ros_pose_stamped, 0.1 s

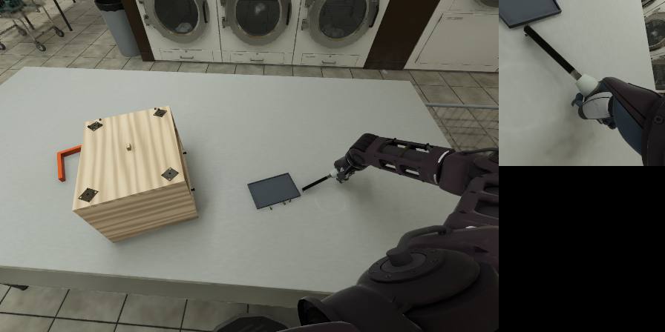R 375 -506 21, -36 -22 -91, 93 -11 -35, 0, tips 29 53 86, 16 30 59, 5 29 59, -7 26 55, -18 25 53. Base. Head -26 51. Camera 118 -37 649, 56 -27 -78, -44 -90 0
pose: {position: {x: 0.3750, y: -0.5062, z: 0.0211}, orientation: {x: -0.713, y: -0.666, z: 0.213, w: 0.044}}
gripper: {position: 0.0000}
thumb: {thumb_x: 0.0294, thumb_y: 0.0533, thumb_z: 0.0861}
index: {index_x: 0.0163, index_y: 0.0300, index_z: 0.0588}
middle: {middle_x: 0.0046, middle_y: 0.0287, middle_z: 0.0587}
ring: {ring_x: -0.0071, ring_y: 0.0256, ring_z: 0.0550}
little: {little_x: -0.0181, little_y: 0.0247, little_z: 0.0534}
base: {forward: 0.0000, left: 0.0000, turn_left: 0.000}
head: {pan: -0.450, tilt: 0.897}

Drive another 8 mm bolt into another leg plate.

pose: {position: {x: 0.3772, y: -0.5183, z: 0.0219}, orientation: {x: -0.713, y: -0.667, z: 0.212, w: 0.045}}
thumb: {thumb_x: 0.0284, thumb_y: 0.0556, thumb_z: 0.0852}
index: {index_x: 0.0167, index_y: 0.0390, index_z: 0.0458}
middle: {middle_x: 0.0045, middle_y: 0.0377, middle_z: 0.0497}
ring: {ring_x: -0.0076, ring_y: 0.0355, ring_z: 0.0450}
little: {little_x: -0.0182, little_y: 0.0338, little_z: 0.0396}
base: {forward: 0.0001, left: 0.0001, turn_left: 0.000}
head: {pan: -0.448, tilt: 0.897}
